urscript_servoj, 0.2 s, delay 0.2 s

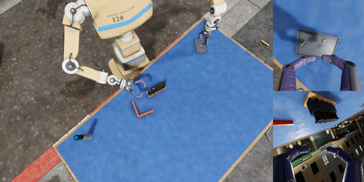R joints 59 41 -101 90 16 -5 3, 527 -107 160, 65 69 -31, -56 72 42, 40, tips 0 -29 130, 0 28 131. L joints 82 69 -113 78 -52 5 -90, 361 537 57, 11 -6 -99, 98 -18 12, 13, tips 0 15 130, 0 -15 130. Torso joints 539. Base. Camera 773 -247 1136, -27 9 -96, 47 88 -5
servoj([1.0337, 0.7189, -1.7710, 1.5725, 0.2855, -0.0804, 0.0578]) # right
rq_move(175) # right
set_thumb([0.000, -0.029, 0.130]) # right
set_index([0.000, 0.028, 0.131]) # right
servoj([1.4349, 1.2068, -1.9685, 1.3581, -0.9085, 0.0908, -1.5700]) # left
rq_move(229) # left
set_thumb([0.000, 0.015, 0.130]) # left
set_index([0.000, -0.015, 0.130]) # left
set_torso([0.539])
set_base([0.000, 0.000, 0.0000])

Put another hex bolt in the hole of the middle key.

servoj([1.0422, 0.7269, -1.7698, 1.5904, 0.2792, -0.0899, 0.0590]) # right
set_index([0.000, 0.028, 0.130]) # right
servoj([1.3897, 0.9270, -2.1364, 0.9755, -0.8487, 0.2080, -1.9194]) # left
set_index([0.000, -0.014, 0.130]) # left
set_torso([0.535])
set_base([0.000, 0.000, 0.0003])
